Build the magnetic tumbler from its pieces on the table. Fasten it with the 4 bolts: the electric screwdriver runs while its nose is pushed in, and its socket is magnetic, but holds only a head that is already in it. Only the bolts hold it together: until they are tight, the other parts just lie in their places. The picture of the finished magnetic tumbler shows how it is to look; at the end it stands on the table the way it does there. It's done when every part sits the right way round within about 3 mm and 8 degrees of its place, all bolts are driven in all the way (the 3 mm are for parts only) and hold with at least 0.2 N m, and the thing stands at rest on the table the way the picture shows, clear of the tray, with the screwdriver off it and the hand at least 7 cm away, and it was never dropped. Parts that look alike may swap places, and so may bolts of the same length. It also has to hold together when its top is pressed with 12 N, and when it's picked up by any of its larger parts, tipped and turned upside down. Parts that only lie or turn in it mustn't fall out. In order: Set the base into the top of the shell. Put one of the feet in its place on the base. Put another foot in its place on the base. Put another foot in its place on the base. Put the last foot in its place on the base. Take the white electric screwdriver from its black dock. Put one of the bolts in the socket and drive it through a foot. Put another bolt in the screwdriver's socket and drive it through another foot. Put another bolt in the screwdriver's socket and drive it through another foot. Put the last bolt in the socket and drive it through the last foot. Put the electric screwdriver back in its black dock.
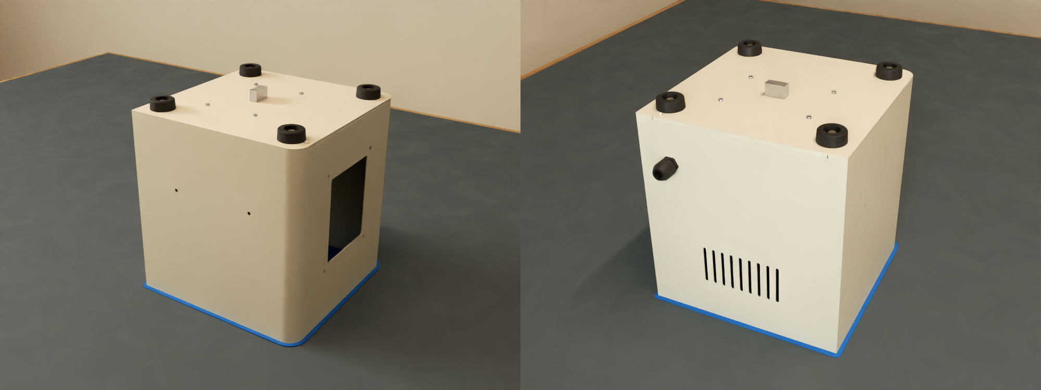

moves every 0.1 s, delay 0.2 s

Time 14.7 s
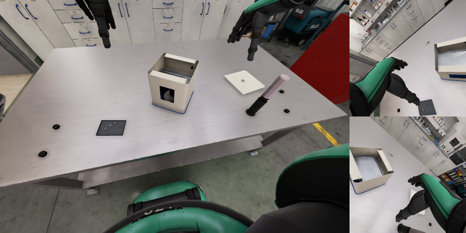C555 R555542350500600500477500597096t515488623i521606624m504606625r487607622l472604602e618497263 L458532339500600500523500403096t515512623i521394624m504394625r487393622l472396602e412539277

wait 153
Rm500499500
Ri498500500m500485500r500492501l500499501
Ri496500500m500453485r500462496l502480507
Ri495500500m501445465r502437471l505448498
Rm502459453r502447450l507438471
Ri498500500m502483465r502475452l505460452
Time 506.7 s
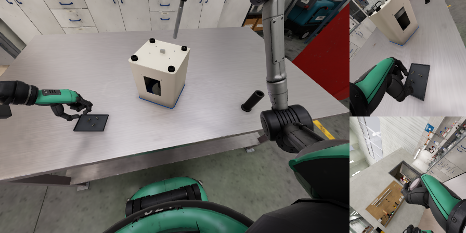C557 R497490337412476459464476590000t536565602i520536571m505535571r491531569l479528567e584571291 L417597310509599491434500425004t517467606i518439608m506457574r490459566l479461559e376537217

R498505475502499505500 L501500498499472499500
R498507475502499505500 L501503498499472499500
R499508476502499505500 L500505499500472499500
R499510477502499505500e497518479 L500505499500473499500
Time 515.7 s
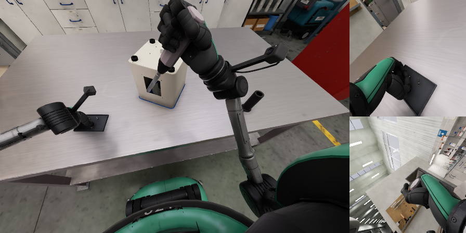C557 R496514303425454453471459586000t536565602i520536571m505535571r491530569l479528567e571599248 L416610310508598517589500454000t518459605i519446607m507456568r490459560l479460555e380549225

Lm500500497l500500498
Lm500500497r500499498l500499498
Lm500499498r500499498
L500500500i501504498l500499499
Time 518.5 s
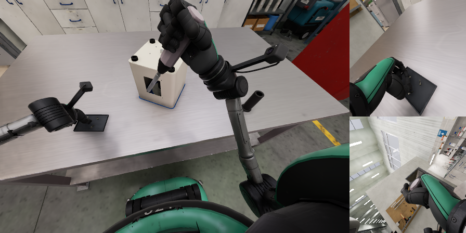C557 R496514303425454453471459586000t536565602i520536571m505535571r491530569l479528567e571599248 L416605309510598517588500453000t518459605i519446607m507455563r490457556l478458551e379546223

L505491496504510494500
Ri501506482 L506491495504510493500
L507492495504510493500
L508493495503511492500
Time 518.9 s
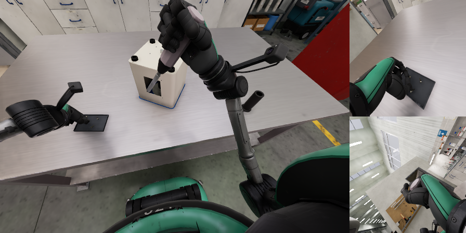C557 R496514303425454453471459586000t536565602i520536571m505535571r491530569l479528567e572599248 L419601308521595521580495440000t518459606i519446607m507455563r490457556l478458551e377540215

L508494495503511492500
L508494495503510493500
L509494495503510493500
L509494495502511492500
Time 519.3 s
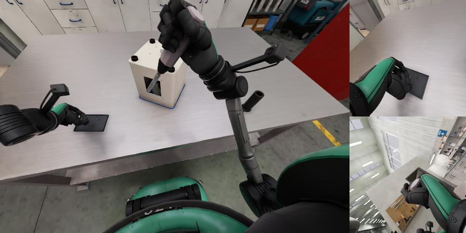C557 R496514303425454453471459586000t536565602i520536571m505535571r491530569l479528567e571599248 L422598306533592521570491429000t518459606i519446607m507455563r490457556l478458551e376535208

L509495496502511492500
L509495497502510492500
L509496498501510492500
L509496498501510493500
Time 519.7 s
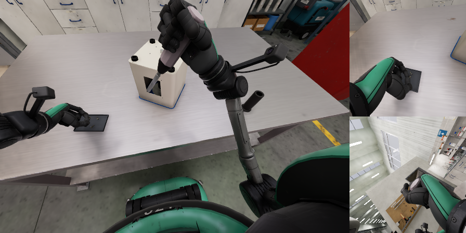C557 R496514303425454453471459586000t536565602i520536571m505535571r491530569l479528567e571599248 L427596304546587518557486419000t518459606i519446607m507455563r490457556l478458551e376531203

L509495498501510493500
Rr499509477 L509495499500511492500
L510496500500511492500
L511496501500510492500
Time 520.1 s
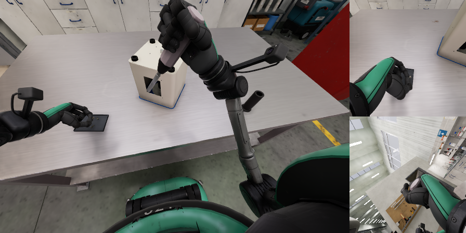C557 R496514303425454453471459586000t536565602i520536571m505535571r491530569l479528567e571599248 L432594303559580509540481410000t518459606i519446607m507455563r490457556l478458551e376530202

L511496502499510492500
L510496503499510492500
L510496503499510493500
Rm500507482 L511496503499511493500
